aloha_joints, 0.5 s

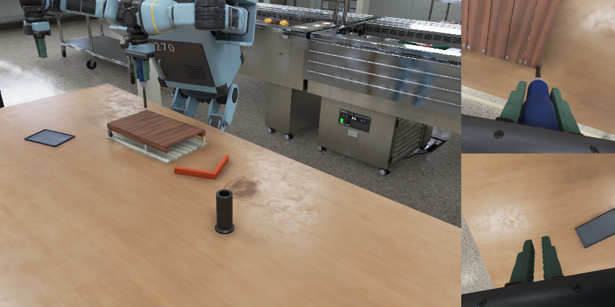R joints 148 73 -107 113 -77 97 -123, 435 -391 253, 0 1 -100, 31 95 1, 12. L joints 131 15 -94 118 -80 84 90, 354 5 192, 0 1 -100, -22 -98 -1, 34. Torso joints 389. Base. Camera 1590 935 619, -81 -38 -44, -42 91 0
[2.282, 0.260, -1.645, 2.062, -1.393, 1.459, 1.563, 0.31, 2.589, 1.270, -1.875, 1.965, -1.351, 1.694, -2.146, 0.11, 0.389, 0.000, 0.000, 0.000]

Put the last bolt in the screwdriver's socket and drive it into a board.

[2.273, 0.258, -1.654, 2.062, -1.405, 1.454, 1.565, 0.18, 2.589, 1.270, -1.875, 1.965, -1.351, 1.694, -2.146, 0.11, 0.389, 0.000, 0.000, 0.000]
